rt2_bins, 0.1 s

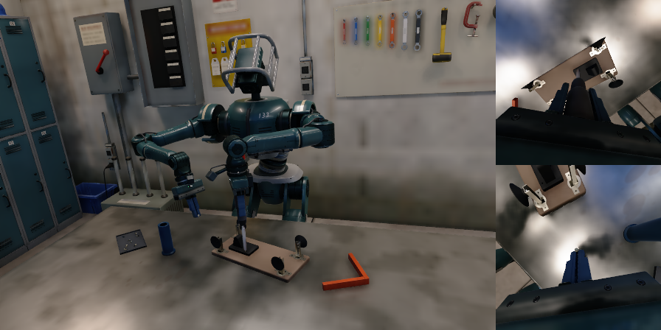R 443 -125 89, 16 29 -94, 87 -49 0, 2. L 545 106 177, 1 -1 -100, -86 -50 0, 36. Base. Camera 1493 541 677, -87 -36 -32, -35 93 -10

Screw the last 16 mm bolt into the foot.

0 128 128 128 128 128 128 255 128 128 128 128 128 128 255 128 128 128
